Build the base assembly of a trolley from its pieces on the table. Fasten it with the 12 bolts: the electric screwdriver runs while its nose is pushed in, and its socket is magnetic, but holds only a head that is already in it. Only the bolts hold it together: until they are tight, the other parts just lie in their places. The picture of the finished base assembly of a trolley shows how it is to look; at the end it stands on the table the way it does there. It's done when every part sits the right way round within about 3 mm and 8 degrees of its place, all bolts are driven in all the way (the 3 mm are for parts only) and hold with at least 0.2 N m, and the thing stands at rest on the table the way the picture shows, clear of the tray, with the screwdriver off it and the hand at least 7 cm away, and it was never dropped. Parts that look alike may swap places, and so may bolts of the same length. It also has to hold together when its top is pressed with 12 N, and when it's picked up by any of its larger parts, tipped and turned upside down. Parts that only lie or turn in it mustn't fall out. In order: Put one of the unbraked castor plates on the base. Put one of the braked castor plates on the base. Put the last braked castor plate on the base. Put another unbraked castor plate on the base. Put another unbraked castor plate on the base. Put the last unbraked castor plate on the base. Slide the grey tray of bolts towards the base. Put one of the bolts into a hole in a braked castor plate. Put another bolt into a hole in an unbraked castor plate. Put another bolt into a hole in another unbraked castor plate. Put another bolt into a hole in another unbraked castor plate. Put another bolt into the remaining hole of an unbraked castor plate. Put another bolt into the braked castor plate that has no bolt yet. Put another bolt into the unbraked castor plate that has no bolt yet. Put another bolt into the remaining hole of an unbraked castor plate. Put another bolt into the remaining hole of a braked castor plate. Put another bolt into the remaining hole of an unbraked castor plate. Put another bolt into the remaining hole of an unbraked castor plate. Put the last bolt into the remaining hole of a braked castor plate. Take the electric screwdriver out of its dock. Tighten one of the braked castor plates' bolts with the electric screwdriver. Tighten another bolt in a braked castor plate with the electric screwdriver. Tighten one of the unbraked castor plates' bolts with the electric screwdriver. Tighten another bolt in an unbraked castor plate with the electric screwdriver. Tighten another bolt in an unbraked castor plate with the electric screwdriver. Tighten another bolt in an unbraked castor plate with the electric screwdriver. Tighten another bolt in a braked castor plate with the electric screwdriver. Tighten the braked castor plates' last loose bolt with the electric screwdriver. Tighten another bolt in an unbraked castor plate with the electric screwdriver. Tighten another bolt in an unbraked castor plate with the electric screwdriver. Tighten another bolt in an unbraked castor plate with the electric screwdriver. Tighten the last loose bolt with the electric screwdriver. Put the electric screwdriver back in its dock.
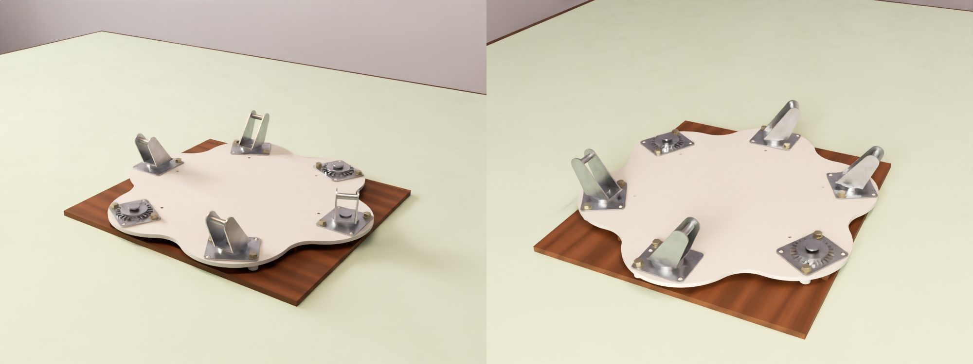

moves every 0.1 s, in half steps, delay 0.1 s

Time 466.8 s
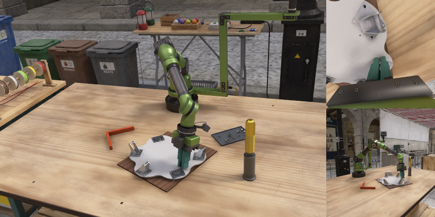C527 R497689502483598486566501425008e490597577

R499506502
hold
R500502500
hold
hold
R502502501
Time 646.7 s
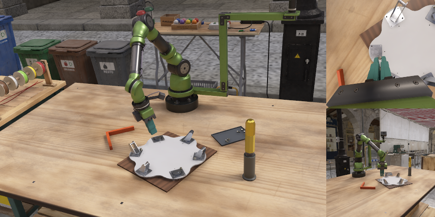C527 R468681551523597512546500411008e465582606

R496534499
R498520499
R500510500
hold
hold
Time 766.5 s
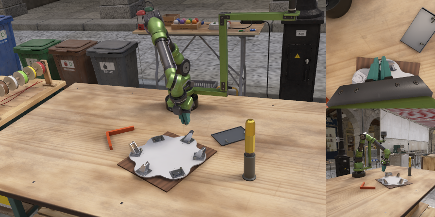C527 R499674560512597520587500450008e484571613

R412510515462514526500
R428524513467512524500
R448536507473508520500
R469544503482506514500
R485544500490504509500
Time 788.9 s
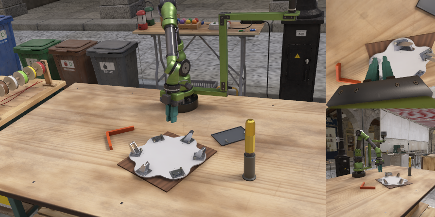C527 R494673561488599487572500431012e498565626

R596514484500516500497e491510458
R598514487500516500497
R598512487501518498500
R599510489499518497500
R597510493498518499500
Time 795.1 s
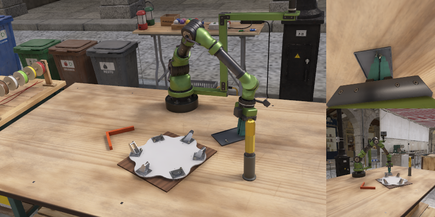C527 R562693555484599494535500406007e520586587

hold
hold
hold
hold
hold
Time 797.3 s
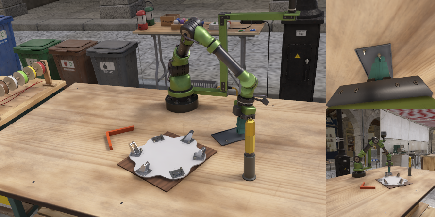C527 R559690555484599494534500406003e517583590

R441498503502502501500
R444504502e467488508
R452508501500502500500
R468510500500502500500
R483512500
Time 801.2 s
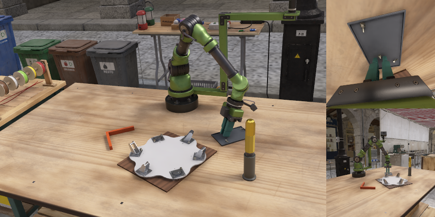C527 R544692556461591487532501405014e522583591

R506496502483500543500
R506496502486498542500
R506496502487498540500e561544492
R507498503485500537500e550550483
R506500502488500530500e538542485
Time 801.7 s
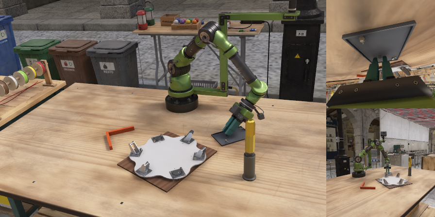C527 R546691556431568476533500406014e539593590

R504500501492500520500
hold
R500500500499500504500
hold
hold
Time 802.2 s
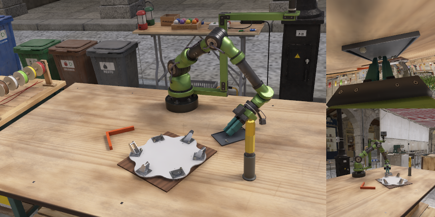C527 R547691557425560474533500406014e543597590

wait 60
R500500500500498500500e492502493
hold
R500502500502496501500e491504490
R501504498
R501504498500498500500
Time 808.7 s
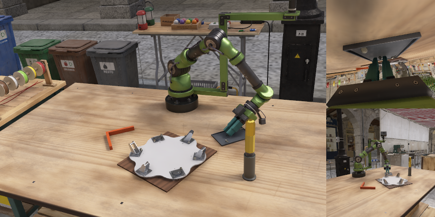C527 R547691556425560472535501406014e542598588

hold
hold
R500500500500498500497
hold
hold
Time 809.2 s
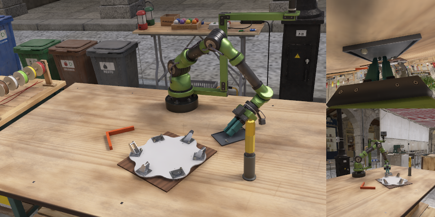C527 R547691556425560471536500407014e542597588

hold
hold
R500500500500500500497
hold
hold
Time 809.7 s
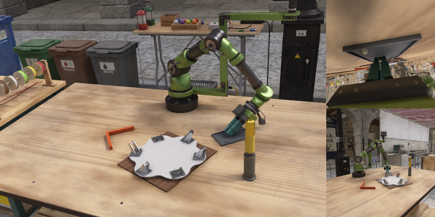C527 R547691556425560471536500407009e542597588

hold
R500500500500500500497
R500500500500500500506
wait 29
R500496500e490500492
R497492501501500498500
R488484497501502496500
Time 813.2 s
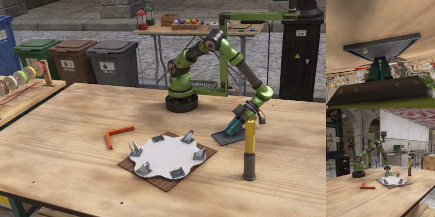C527 R547691556426560471536500407009e540597587

R479474494503500493500
R462460487505500487500
R446448483507498481500
R433444480511498477500
R423446476513498473500e392432541
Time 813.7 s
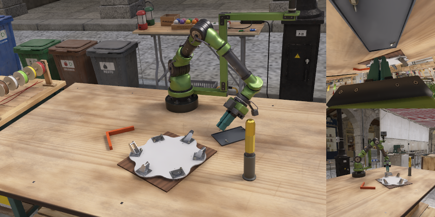C527 R535680553436572474537500407009e523583592

R418452474514498471500
R413458477513498473500
R409468475511498472500
R402478475512498470500
R401488474514498471500
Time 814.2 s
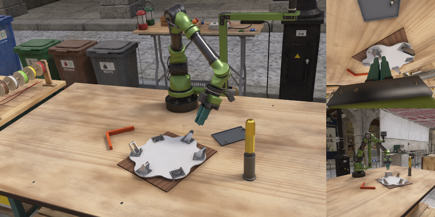C527 R511670546459589483539500408009e500571607

R399494473513498473500
R398496475513498473500
R398496475513498473500
R398498475513498473500
R400500476513498473500e420530484
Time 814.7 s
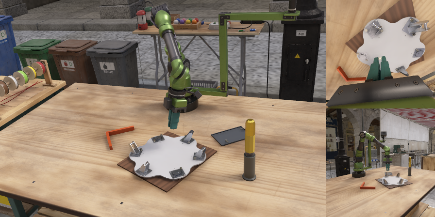C527 R485669539484599493541500409009e485572609

R400500476514496471500
R402498475514496471500
R403504473513496473500
R403512473515498474500
R408524473515498474500
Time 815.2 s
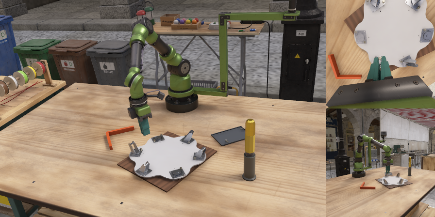C527 R458669532511599506543500410009e464586601

R416534474512496475500
R434544481511496477500
R456550487509498482500
R479552494507500488500
R494552500503500493500
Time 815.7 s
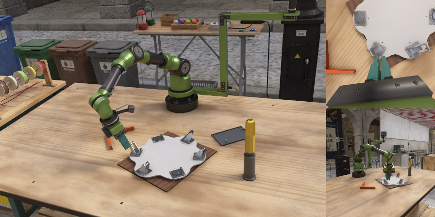C527 R443681528531594516545500411009e455608589

R501542503
R503528503
R504514501500500500500
R502508501
hold
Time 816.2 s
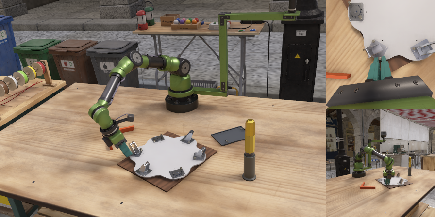C527 R444688529532593516545500411009e453611588

hold
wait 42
R501500498498500499500
R503502499495500496500
R502502501493500495500
hold
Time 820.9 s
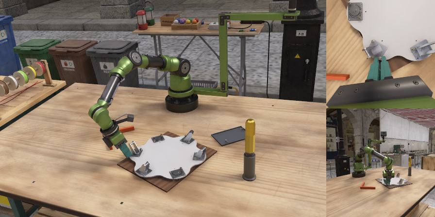C527 R444688529534593513545496411009e452611590

R498500499
hold
R500502500
R502502501
hold
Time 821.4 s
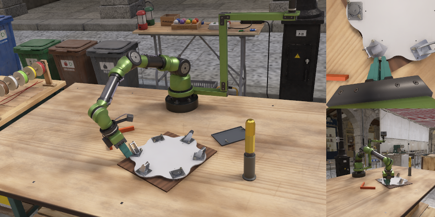C527 R444689529534593513545496411009e452611590

hold
R498502499
R500502500
hold
R502500501
hold
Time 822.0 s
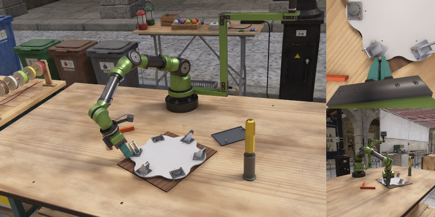C527 R444689529534593513545496411009e452611590

R499500502
hold
R500502500
hold
hold
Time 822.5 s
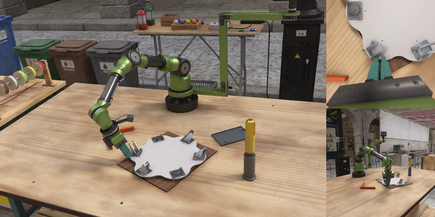C527 R444689529534593513545496411009e452611590

hold
hold
hold
hold
hold
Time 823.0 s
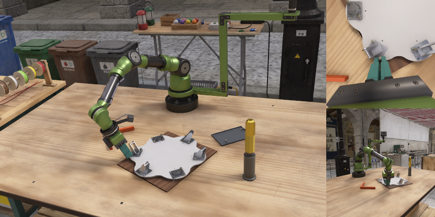C527 R444689529534593513545496411009e452611590

hold
hold
hold
hold
hold
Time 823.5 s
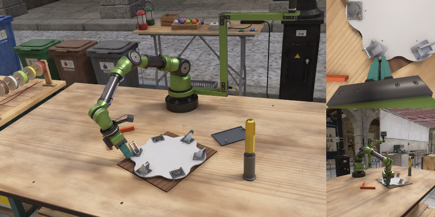C527 R444689529534593513545496411009e452611590

hold
hold
hold
hold
hold
hold
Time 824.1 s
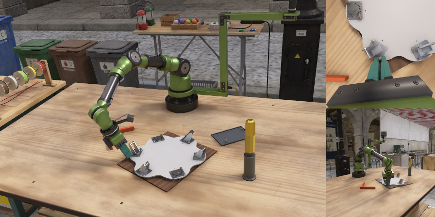C527 R444689529534593513545496411009e452611590

hold
hold
hold
hold
hold
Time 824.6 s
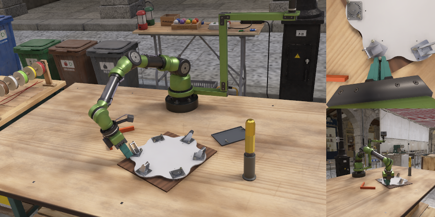C527 R444689529534593513545496411009e452611590

hold
hold
hold
hold
hold
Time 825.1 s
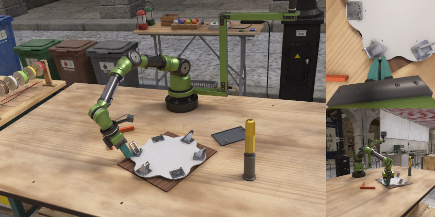C527 R444689529534593513545496411009e452611590

hold
hold
hold
hold
hold
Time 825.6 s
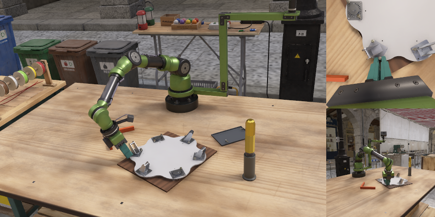C527 R444689529534593513545496411009e452611590

hold
hold
hold
hold
hold
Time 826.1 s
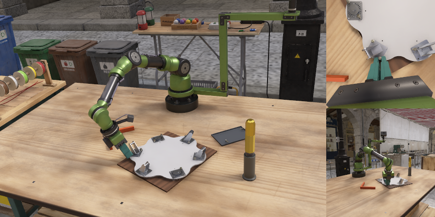C527 R444689529534593513545496411009e452611590

hold
hold
hold
hold
hold
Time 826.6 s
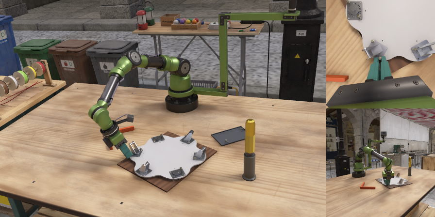C527 R444689529534593513545496411009e452611590

hold
hold
hold
R500502500
R498504499
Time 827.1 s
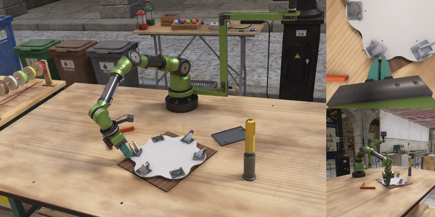C527 R444689529534593513545496411009e452611590

hold
R501504498
hold
R500502500
hold
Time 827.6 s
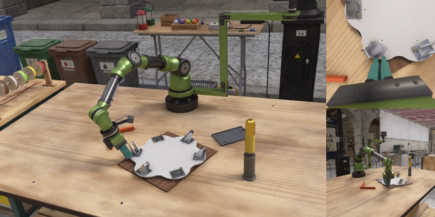C527 R444690528534593513545496411009e452612590

hold
hold
R500502500
hold
R502502501500500500514
R500500500500500500506
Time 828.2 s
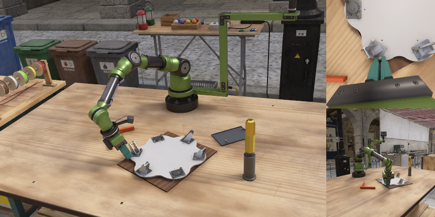C527 R444690528534593513545496411009e452612590

R500500500
hold
R500500500500500500497
R500500500
hold
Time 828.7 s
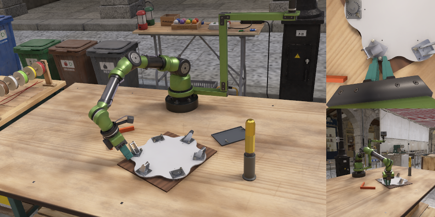C527 R444690528534593513545496411015e452612590

hold
R500500500500500500497
hold
hold
hold
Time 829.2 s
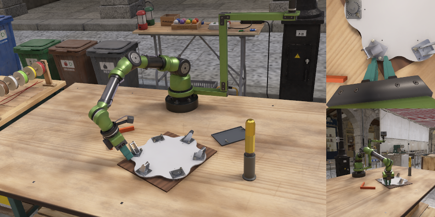C527 R444690528534593513545496411016e452612590

hold
hold
hold
R500500500500500500503
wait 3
R500500500500500500497
hold
R500500500500500500497
hold
hold
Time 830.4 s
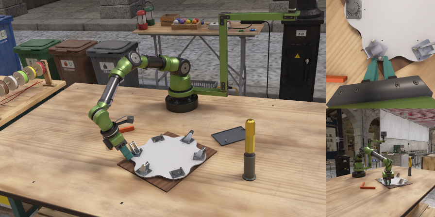C527 R444690528534593513545496411017e452612590

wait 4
R500500500500500500503
hold
hold
hold
R500500500500500500496
hold
hold
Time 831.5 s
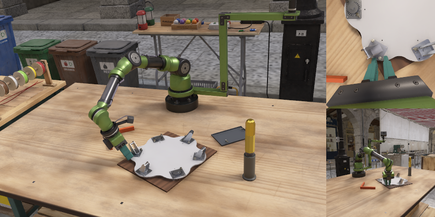C527 R444690528534593513545496411019e452612590

hold
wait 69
R500496500
R500488500
R496476499e498494506
R495464496
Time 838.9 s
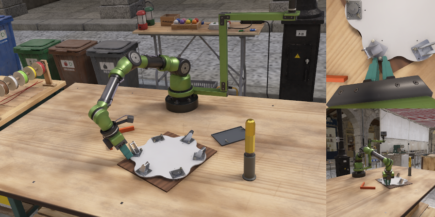C527 R444689529534593513545496411014e452611590

R498448495499502502500
R510438497498502506500
R528438505497504507500
R551446513496508509497
R572458524495510513500
